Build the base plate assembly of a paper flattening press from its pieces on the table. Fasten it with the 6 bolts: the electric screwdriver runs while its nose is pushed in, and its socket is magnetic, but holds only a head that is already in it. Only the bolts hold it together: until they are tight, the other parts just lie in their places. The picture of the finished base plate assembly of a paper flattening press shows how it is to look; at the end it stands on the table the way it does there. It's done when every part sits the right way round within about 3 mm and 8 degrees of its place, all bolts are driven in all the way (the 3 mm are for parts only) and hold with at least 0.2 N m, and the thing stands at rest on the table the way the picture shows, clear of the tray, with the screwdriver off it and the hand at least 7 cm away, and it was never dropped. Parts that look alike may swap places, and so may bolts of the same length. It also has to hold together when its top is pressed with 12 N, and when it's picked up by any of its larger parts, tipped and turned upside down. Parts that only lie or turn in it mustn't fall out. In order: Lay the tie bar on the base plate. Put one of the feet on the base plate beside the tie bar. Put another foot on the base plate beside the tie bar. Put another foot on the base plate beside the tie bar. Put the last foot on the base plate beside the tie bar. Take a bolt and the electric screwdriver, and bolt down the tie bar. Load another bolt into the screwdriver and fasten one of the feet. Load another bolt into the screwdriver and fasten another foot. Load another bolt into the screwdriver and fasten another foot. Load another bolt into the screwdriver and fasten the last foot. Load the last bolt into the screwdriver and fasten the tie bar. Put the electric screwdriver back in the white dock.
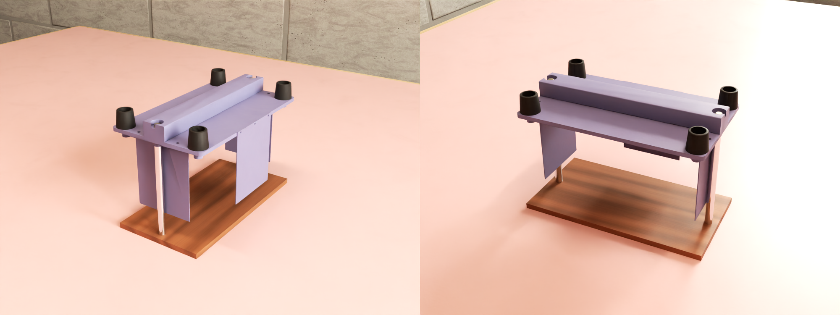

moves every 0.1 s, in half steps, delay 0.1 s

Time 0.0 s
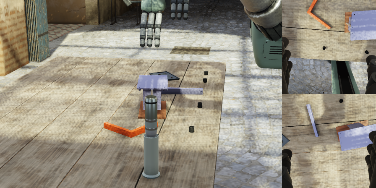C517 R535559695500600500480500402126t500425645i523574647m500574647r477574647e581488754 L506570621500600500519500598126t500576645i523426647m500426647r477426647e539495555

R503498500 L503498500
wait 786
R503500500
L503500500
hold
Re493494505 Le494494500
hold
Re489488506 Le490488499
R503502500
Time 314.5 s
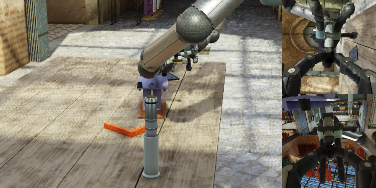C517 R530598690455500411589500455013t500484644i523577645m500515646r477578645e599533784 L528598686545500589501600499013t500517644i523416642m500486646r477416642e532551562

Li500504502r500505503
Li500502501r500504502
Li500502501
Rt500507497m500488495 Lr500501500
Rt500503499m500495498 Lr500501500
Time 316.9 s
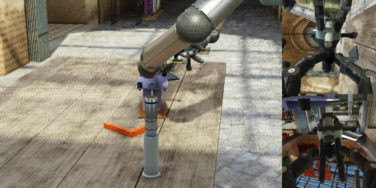C517 R530598690455500411589500455033t500474645i523598633m500525646r477602630e599533784 L528598686545500589501600499013t500517644i523423645m500486646r477423645e532551562

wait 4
Ri500504496
hold
hold
hold
Ri500504496
Lm500513495
hold
Ri500504496
hold
hold
Ri500504496
hold
hold
hold
Ri500504496
hold
hold
hold
Ri500504496
hold
hold
hold
Ri500504496
hold
hold
hold
Ri500504497
Lt500491496
hold
Ri500504496
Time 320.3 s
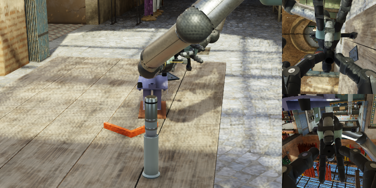C517 R530598690455500411589500455033t500474645i523599632m500525646r477602630e599533784 L528598686545500589501600499012t500516644i523423645m500486646r477423645e532551562

hold
Ri500504497 Lt500492497
Ri500502498
Ri500503497
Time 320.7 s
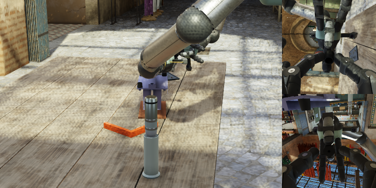C517 R530598690455500411589500455033t500474645i523601631m500525646r477602630e599533784 L528598686545500589501600499012t500516644i523423645m500486647r477423645e532551562

hold
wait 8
Lm500514494
Rt500498501m500502501
Rt500487504m500513503
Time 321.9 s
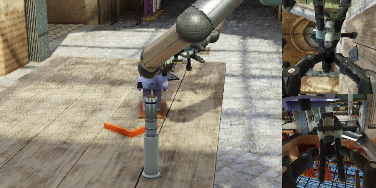C517 R530598690455500411589500455034t500474645i523602629m500525646r477602630e599533784 L528598686545500589501600499012t500516644i523423645m500486647r477423645e532551562

Rt500469505m500530504
Rt500458500m500541500
Rt500461497m500536497
Rm500522496
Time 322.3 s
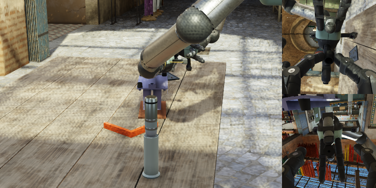C517 R530598690455500411589500455110t500437649i523603629m500564649r477602630e599533784 L528598686545500589501600499012t500516644i523423645m500486647r477423645e532551562

Rt500487496
hold
hold
Rt500499499
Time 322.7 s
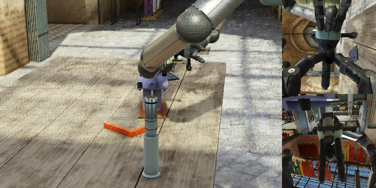C517 R530598690455500411589500455126t500425645i523603629m500573647r477602630e599533784 L528598686545500589501600499012t500516644i523423645m500486647r477423645e532551562

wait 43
Lm500515494
R501500501500500497500 L501498496
R500504508503500491500 L500496492
R498508526505500483500t500504500m500497500 L497486483499502510500e490474488
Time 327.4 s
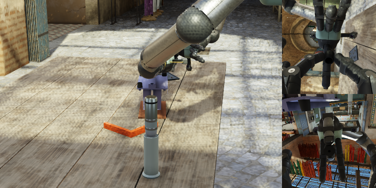C517 R530598691455502411589498455126t500424645i523603629m500573647r477602630e599532784 L528598685545500589501600499012t500516644i523423645m500486647r477423645e532551562

R499514543509502470500t500507500m500494500 L493470472497502527500
R498518558510504460500t500510500m500491500 L489450465493506546500
R494520568512506454500t500510500m500490500 L489434462491510563500
R491520574512508451500t500509500m500490500 L487426461491514574500
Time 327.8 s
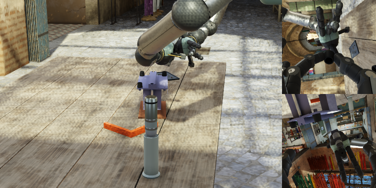C517 R529603704455521413584476451112t500434645i523603629m500564647r477602630e604523788 L525588679546519587469595496012t500516644i523423645m500486647r477422645e527536553

R490522575512510451500t500508499m500490499 L487434458489520577500
R489524574515512451500t500506499m500490499 L490444458489526577500
R490524570517516453500t500506500m500490500e499466507 L493456461487532575500
R490524567517518453500t500507500m500490499 L493468463484538573500
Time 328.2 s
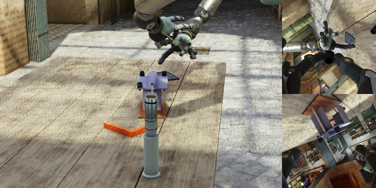C517 R527609720459545420566454440091t500442645i523603629m500551646r477602630e606515791 L523577670540551576421562500012t500516644i523423645m500486647r477422645e523514546

R490524567515520454500t500508500m500489495 L493478463484542570500
R490524570517522456500t500508500m500488490 L494490465484546564500e478424523
R491524571518524457500t500509499m500489487 L495502468481548559500
R491524571517526458500t500509496m500490489e477484498 L493514466479550555500
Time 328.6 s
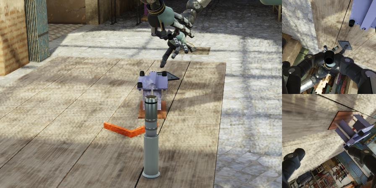C517 R525615736466566433537444426067t500451645i523603629m500536637r477602630e605511791 L521576662530577556405519525012t500516644i523423645m500486647r477422645e518498550

R490522573518528460500t500509493m500490493 L493526463478554553500
R490522573521528462500t500509490m500490497 L492540462476558549500
R491520568520530464500t500509488m500490499 L490552464472562545500
R491522568521534465500t500509490m500490500 L492566465470564541500
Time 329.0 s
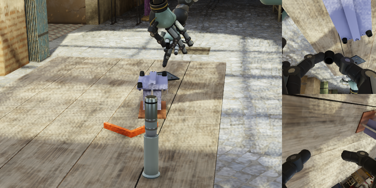C517 R523620752474583450503449414043t500463635i523603629m500524631r477602630e600509791 L518585654517594530423494563012t500516644i523423645m500486647r477422645e514489562

R488524571523534467500t500509494 L492576465470562535500
R488526571523534469500t500507497m500495500 L493580466471558528500e479502590
R488526571524536471500t500507500m500495500 L497580470474550522500
R490526570527536474500t500506501 L499570477481536515500
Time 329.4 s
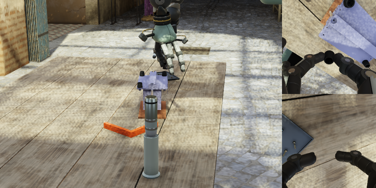C517 R520626769485594470470467411026t500472628i523603629m500516631r477602630e590509788 L516602646504600505458497591012t500516644i523423645m500486647r477422645e509490580

R488526566527538476500t500508501m500498500 L501558484488520508500
R490526561528536479500 L501540493493510505500
R494528554525532482500t500505500 L501522496
R497530541519524488500t500504499 L503510497
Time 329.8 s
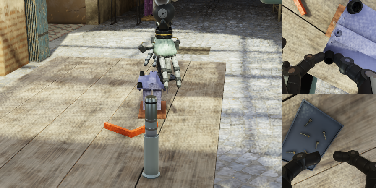C517 R518633783495600491443490418017t500479630i523603629m500514631r477602630e579513782 L516612644500600498468502595012t500516644i523423645m500486647r477422645e509495586

R500532527512516492500t500504499
R502528513507508495500t500501499m500498499
R503522503t500502499i500497502m500495498r500498502
R501512499501500501500t500504498i500494505m500492496r500494505
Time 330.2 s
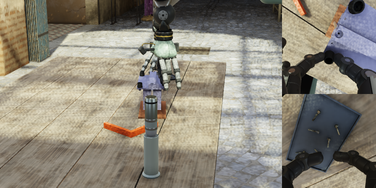C517 R518639788499600497437497423013t500482629i523602630m500512630r477602630e575517778 L516612644500600498468502595012t500516644i523423645m500486647r477422645e509495586

Rt500505497i500494505m500492496
Rt500502501i500503498m500504502r500502498
hold
Rt500499502
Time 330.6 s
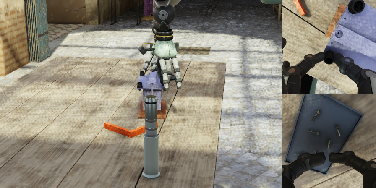C517 R518640788498600498437497423008t500485628i523602630m500511630r477600631e575518778 L516612644500600498468502595012t500516644i523423645m500486647r477422645e509495586

hold
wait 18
Lt500493498
hold
hold
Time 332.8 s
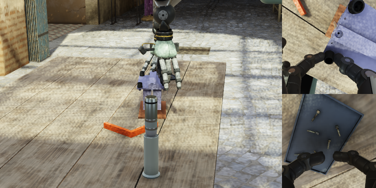C517 R518640788498600498437497423012t500484629i523603629m500514631r477602629e575518778 L516612644500600498468502595012t500517644i523423645m500487647r477422645e509495586

Lt500492497
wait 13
Lt500491497
hold
hold
hold
hold
hold
hold
hold
hold
hold
L501500499
L501504496
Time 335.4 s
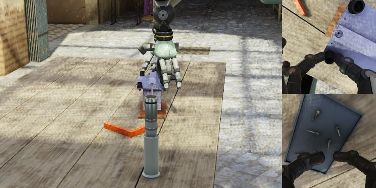C517 R518640788498600498437497423012t500484629i523603629m500514631r477602629e575518778 L516612644500600498468502595012t500517644i523423645m500487646r477422645e509495586

L501508493
L503510494
L503510497m500513494
hold
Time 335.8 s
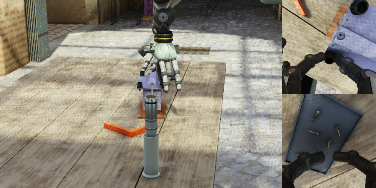C517 R518640788498600498437497423012t500484629i523603629m500514631r477602629e575518778 L516615644500600498468501595008t500515644i523423645m500490645r477422645e509497586

Lt500495498i500498499m500507497r500498499
R503498497 Lt500501500m500500501
Lt500503501m500496502
Lt500503501m500496502
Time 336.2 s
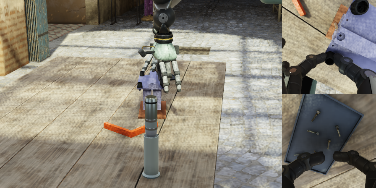C517 R518640788498600498437497423012t500484629i523603629m500514631r477602629e575518778 L516615644500600498468501595009t500515644i523421644m500489646r477421644e509497586

Lt500503501m500496501
Lt500504501i500497499m500496500r500497499
Lt500507501m500494500
Lt500511501i500489494m500493500r500489494
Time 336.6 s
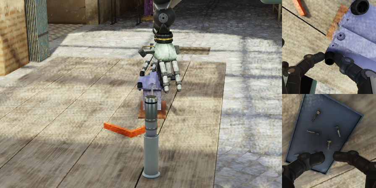C517 R518640788498600498437497423012t500484629i523603629m500514631r477602629e575518778 L516615644500600498468501595015t500517644i523419644m500484647r477418644e509497586

Lt500512501i500486492r500486492
L501502499t500511501i500487491r500487491
Lt500509501i500489492r500490492
Lt500508501i500496496m500499500r500493494
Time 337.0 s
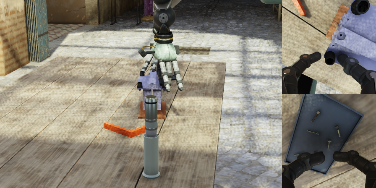C517 R518640788498600498437497423012t500484629i523603629m500514631r477602629e575518778 L516615644500600499468501595028t500525644i523405636m500479647r477405636e509497586

Lr500491492
Li500496497r500492493
Lt500505502i500496497r500496496
Lt500504502r500496496
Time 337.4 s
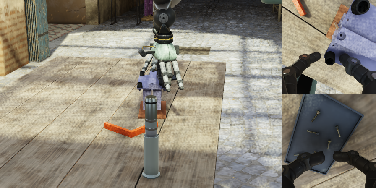C517 R518640788498600498437497423012t500484629i523603629m500514631r477602629e575518778 L516615644500600499468501595031t500527644i523403634m500478647r477400632e509497586

Li500496497
Lt500503502i500496496r500496496
hold
Li500496496
Li500496496
Lt500503501i500496496
Lr500496496
Lt500502501
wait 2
Li500496496r500496496
Lt500502501
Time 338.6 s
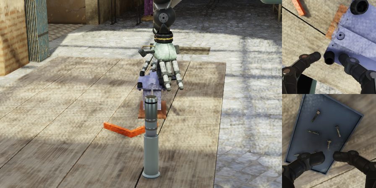C517 R518640788498600498437497423012t500484629i523603629m500514631r477602629e575518778 L516615644500600499468501595030t500525645i523402633m500478647r477401633e509497586

hold
Lr500496496
Li500496496
hold
Lr500496496
hold
Li500496496
Lt500501501r500494494
Lt500501500
Li500494494r500496496
Lr500496496
Li500496496
Li500496496r500496496
hold
Li500496496
hold
Lr500496496
hold
Li500496496
hold
Lt500500501r500496496
hold
Li500496496
hold
Lr500496496
hold
Lt500501500i500496496
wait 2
Lr500496496
hold
Li500496496
hold
Lr500496497
hold
Li500496497
Lr500496496
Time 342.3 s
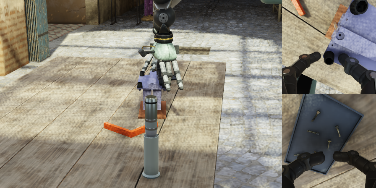C517 R518640788498600498437497423012t500484629i523603629m500514631r477602629e575518778 L516615644500600499468501595030t500525645i523403634m500478647r477401632e509497586

hold
Li500496496r500496497
Lr500498498
Li500496497r500496497
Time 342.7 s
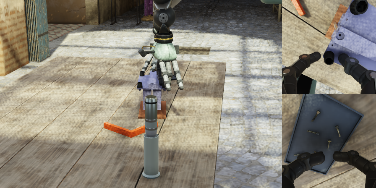C517 R518640788498600498437497423012t500484629i523603629m500514631r477602629e575518778 L516615644500600499468501595030t500525645i523401632m500478647r477399631e509497586

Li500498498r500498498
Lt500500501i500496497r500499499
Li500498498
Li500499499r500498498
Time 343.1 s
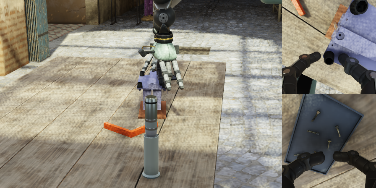C517 R518640788498600498437497423012t500484629i523603629m500514631r477602629e575518778 L516615644500600499468501595029t500525645i523397629m500478647r477399631e509497586

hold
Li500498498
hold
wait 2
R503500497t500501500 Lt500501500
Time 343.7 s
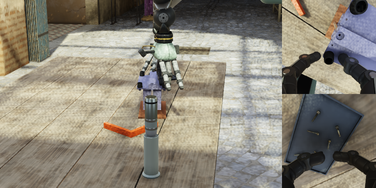C517 R518640788498600498437497423012t500484629i523603629m500514631r477602629e575518778 L516614644500600499468501595029t500525645i523399631m500478647r477399631e509497586

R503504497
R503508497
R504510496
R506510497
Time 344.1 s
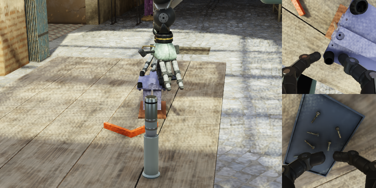C517 R518642787498600498437497423011t500485629i523603629m500514631r477602629e574519778 L516615644500600499468501595029t500525645i523399631m500478647r477399631e509497586

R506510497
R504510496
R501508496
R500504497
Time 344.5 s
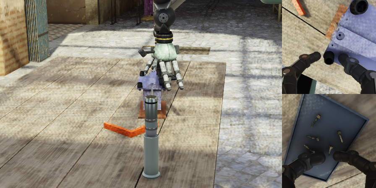C517 R519644787498600498437497423011t500485629i523603629m500514631r477602629e574521777 L516615644500600499468501595030t500525645i523399631m500478647r477399631e509497586

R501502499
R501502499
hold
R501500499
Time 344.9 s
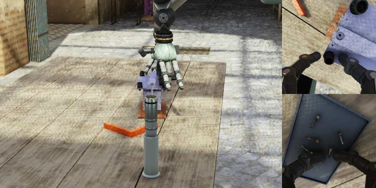C517 R519645787498600498437497423011t500485629i523603629m500514631r477602629e574521777 L516615644500600499468501595030t500525645i523399631m500478647r477399631e509497586

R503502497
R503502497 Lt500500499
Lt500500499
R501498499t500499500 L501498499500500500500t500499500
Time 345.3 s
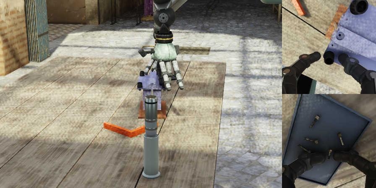C517 R519646787498600498437497423010t500486629i523603629m500514631r477602629e574522776 L516615644500600499468501595030t500526644i523399631m500478647r477399631e509497586

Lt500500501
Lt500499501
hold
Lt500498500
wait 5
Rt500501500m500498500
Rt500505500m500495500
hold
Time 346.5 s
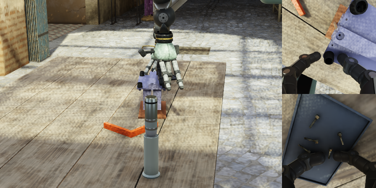C517 R519646787498600498437497423010t500485629i523603629m500513631r477602629e574522776 L516614644500600499468501595028t500524645i523399631m500478647r477399631e509497586

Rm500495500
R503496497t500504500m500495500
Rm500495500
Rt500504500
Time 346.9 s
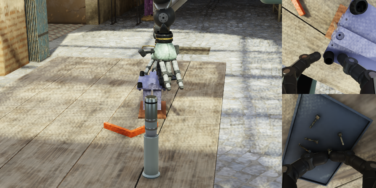C517 R519646787498600498437497423000t500490629i523603629m500507631r477602629e574522777 L516614644500600499468501595028t500524645i523399631m500478647r477399631e509497586

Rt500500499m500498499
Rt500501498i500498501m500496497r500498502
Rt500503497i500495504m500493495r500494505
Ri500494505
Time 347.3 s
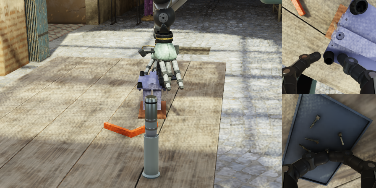C517 R519646787498600498437497423000t500491628i523601630m500505630r477601630e574522777 L516614644500600499468501595028t500524645i523399631m500478647r477399631e509497586

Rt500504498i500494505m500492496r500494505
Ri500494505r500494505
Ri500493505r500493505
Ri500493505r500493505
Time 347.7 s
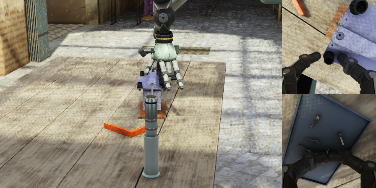C517 R519646787498600498437497423000t500491629i523594636m500505630r477594636e574522777 L516614644500600499468501595028t500524645i523399631m500478647r477399631e509497586

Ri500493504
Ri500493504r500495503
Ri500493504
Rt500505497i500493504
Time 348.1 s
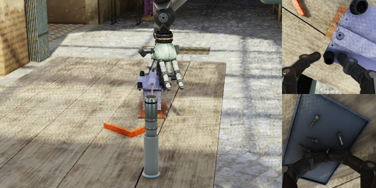C517 R519646787498600497437496423000t500491629i523588640m500505631r477589640e574521777 L516614644500600499468501595028t500524645i523399631m500478647r477399631e509497586

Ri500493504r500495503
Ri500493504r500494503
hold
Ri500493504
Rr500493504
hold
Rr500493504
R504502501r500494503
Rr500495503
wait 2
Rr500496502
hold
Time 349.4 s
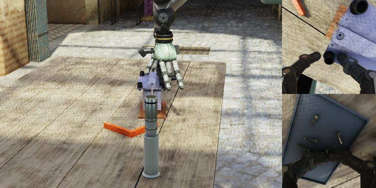C517 R519645787497600496437495423000t500491629i523586641m500505631r477586641e574521777 L516614644500600499468501595028t500524645i523399631m500478647r477399631e509497586

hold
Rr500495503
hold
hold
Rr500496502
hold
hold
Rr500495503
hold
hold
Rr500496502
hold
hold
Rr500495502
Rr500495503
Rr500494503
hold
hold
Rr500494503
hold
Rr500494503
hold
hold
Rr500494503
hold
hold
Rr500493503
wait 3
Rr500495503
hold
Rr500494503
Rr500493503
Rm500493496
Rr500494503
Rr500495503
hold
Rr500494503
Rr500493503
